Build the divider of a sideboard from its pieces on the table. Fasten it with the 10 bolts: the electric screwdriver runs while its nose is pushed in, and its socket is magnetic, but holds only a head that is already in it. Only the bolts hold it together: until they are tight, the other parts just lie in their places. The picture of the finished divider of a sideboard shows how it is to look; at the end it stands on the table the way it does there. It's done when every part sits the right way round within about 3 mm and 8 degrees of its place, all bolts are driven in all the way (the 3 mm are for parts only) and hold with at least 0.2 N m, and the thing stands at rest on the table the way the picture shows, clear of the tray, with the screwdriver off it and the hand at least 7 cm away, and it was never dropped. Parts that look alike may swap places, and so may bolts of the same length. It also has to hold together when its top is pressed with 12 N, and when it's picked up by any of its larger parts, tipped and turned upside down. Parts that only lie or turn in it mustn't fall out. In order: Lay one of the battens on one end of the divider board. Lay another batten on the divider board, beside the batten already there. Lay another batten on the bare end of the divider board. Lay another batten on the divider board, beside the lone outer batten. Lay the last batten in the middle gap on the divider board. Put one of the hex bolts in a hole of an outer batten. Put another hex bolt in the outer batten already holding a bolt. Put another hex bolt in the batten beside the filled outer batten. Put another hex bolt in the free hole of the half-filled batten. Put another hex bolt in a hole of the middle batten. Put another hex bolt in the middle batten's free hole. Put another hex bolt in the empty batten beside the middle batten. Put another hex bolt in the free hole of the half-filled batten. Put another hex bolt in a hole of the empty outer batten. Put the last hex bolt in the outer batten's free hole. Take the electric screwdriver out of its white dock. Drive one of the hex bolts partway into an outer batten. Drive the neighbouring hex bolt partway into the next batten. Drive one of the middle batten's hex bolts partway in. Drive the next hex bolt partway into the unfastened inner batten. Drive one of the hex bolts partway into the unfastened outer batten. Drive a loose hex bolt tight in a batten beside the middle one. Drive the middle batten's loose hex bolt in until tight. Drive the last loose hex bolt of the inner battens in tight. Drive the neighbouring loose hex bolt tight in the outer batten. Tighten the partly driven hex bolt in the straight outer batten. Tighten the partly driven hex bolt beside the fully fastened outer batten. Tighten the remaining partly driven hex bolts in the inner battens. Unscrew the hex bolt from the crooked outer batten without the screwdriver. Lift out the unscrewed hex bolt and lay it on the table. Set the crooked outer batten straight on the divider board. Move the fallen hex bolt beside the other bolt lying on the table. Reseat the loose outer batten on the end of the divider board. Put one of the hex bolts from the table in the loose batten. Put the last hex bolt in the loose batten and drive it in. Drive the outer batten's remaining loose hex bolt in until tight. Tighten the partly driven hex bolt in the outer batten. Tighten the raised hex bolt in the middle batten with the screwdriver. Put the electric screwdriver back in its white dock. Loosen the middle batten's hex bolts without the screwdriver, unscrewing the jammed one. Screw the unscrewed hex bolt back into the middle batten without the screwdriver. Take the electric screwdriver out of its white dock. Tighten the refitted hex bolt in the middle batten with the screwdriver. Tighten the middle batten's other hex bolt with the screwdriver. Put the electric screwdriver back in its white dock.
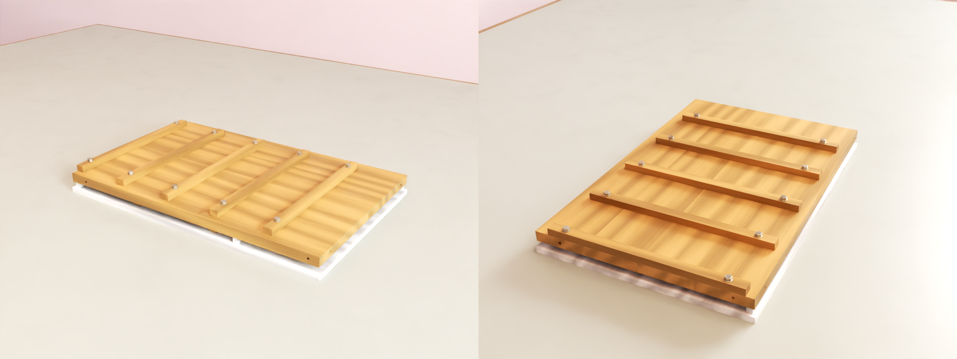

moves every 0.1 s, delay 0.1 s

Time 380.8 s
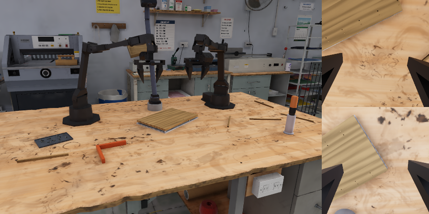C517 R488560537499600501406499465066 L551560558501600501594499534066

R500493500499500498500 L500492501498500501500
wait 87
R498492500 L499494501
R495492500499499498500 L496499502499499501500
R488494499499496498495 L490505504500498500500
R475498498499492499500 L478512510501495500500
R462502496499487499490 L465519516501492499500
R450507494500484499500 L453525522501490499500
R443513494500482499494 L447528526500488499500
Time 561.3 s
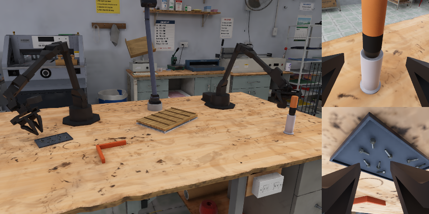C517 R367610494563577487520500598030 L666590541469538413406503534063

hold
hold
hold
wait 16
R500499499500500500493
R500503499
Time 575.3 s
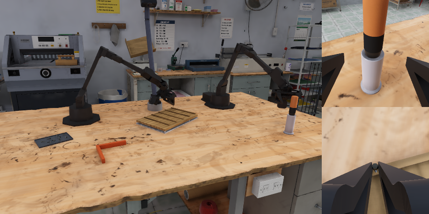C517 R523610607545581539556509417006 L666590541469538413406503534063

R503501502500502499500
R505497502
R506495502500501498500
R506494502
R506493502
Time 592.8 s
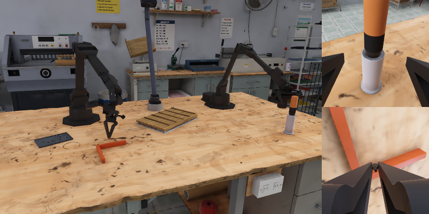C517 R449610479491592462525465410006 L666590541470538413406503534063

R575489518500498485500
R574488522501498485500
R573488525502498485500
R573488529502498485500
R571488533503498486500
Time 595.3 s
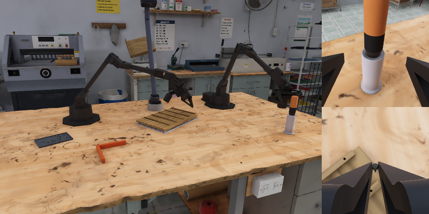C517 R548603574553584510516501401006 L666590541470538413406503534063

R508506517503505497500
R506505505501505497500
R504501500
R502499500500502498500
R502496501
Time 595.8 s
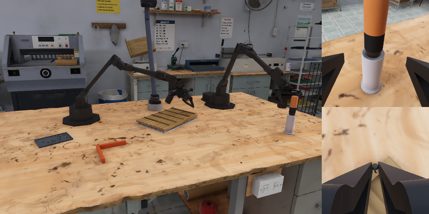C517 R551607583555582511510506401006 L666590541470538413406502534063

hold
hold
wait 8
R502494501501501498500
R503496500502502499500
R503499500504503499500
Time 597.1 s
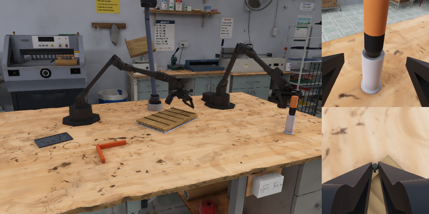C517 R551608582555583511509506401006 L666590541470538413406502534063

R503502500504504499500
R503502500504504499500
R503502500502504499500
R502502500
R502501500500502498500
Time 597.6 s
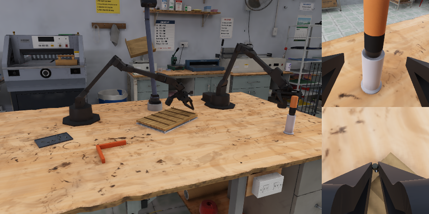C517 R551611583555583512505511401006 L666590541470538413406502534063

R503498501
R505495502
R505493502
hold
R505492502
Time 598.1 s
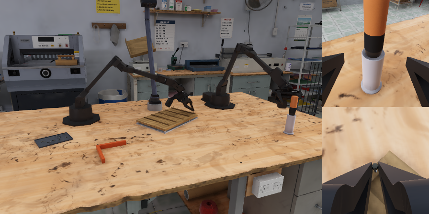C517 R551612583555583511503511401006 L666590541470538413406502534063

hold
hold
hold
hold
hold
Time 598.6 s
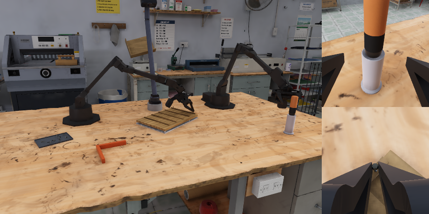C517 R551613583555583511503511401006 L666590541470538413406502534063

hold
hold
hold
hold
hold
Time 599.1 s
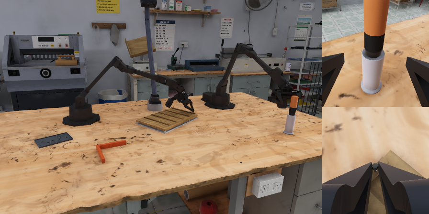C517 R551613583555583511503511401006 L666590541470538413406502534063

hold
R504489502500500497514
R504489502500500497508
hold
R504489502
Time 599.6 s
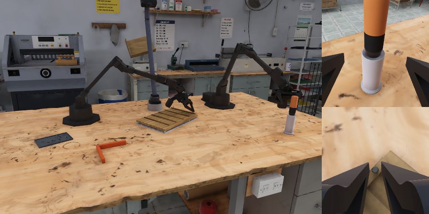C517 R552613583555583511503511401014 L666590541470538413406502534063

R504488502
R502481502
R501472502500500496500
R497462500500500496505
R493451498
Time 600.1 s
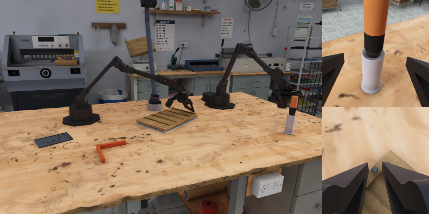C517 R551613583555583510503511401014 L666590541470538413406502534063

R489440493501501496500
R484437486502503498500
R478447470504508501500
R473461455505512504500
R468474443505515506500
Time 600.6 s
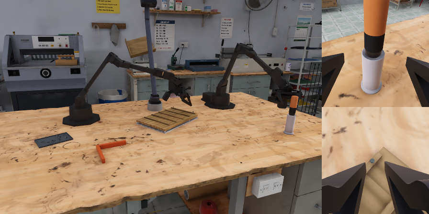C517 R546602580553584511501512401019 L666590541470538413406502534063

R464481438506516507503
R462483440506517507500
R460483443506518507500
R458483446506518507500
R456484448507518506500
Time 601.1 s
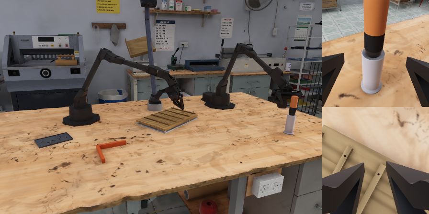C517 R530601555541591506474518405022 L666590541470538413406502534063

R454485449507518506500
R453485449507518506504
R451487451507519506500
R450488454507519506500
R448488456508520506500
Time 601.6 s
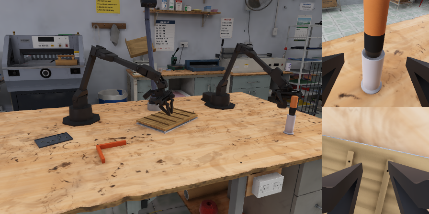C517 R513602536531595507452522415026 L666590541470538413406502534063

R447488457508520506500
R446489459508521505500
R445490460508521505500
R444490462508522505503
R443490464509522505500
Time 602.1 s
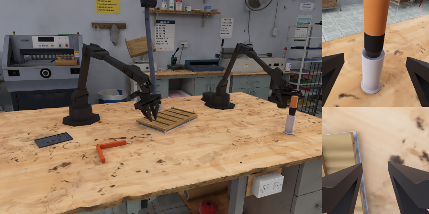C517 R491604519522597511427524436026 L666590541470538413406502534063

R442490466509523504496
R441491469509523504497
R440491470509524503500
R439491472509524503500
R438492474509525503500
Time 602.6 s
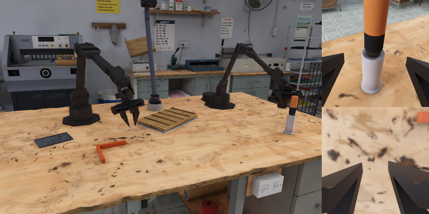C517 R468605506517597519409523465026 L666590541470538413406502534063

R437492475510525502500
R437493478510526502500
R436494480510526501504
R435497483511527502500
R434500485512528501500
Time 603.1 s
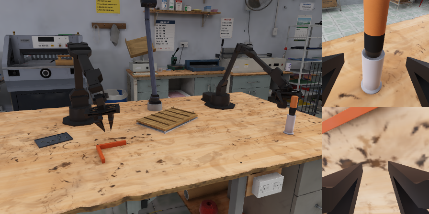C517 R442606496520594528402520503029 L666590541470538413406502534063

R433501487513528501500
R433502489513528500500
R433501489512529499500
R433499489511529498500
R432499491511529497503
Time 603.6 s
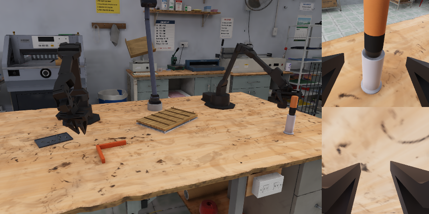C517 R413607489532588534412514546030 L666590541470538413406502534063

R432500494511529496500
R431500496510529496496
R431500499509529496497
R435500501508528496500
R441499502507525496500
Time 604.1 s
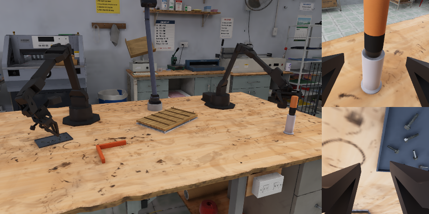C517 R388609489548582532436507576030 L666590541470538413406502534063

R456498501505519496500
R472497500502512497500
R487497498
hold
hold
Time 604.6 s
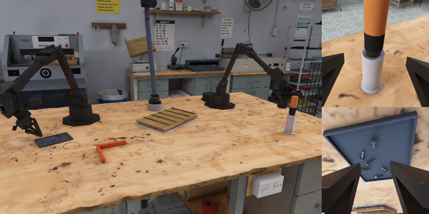C517 R371610491559577526457503590030 L666590541470538413406502534063

hold
hold
hold
hold
hold
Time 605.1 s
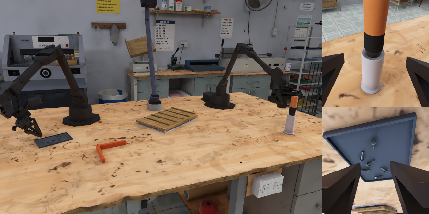C517 R371610490559577525457503590030 L666590541470538413406502534063

hold
hold
hold
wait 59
R499496497499500500493
R499500498
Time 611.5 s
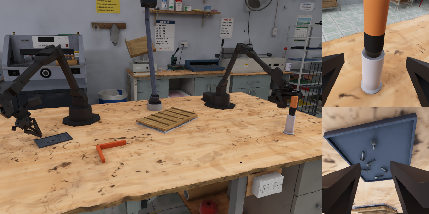C517 R371610490559577525457503590030 L666590541470538413406502534063

R500506499499500500487
R501512499
R502517499499501501500
R502517499
R502515498
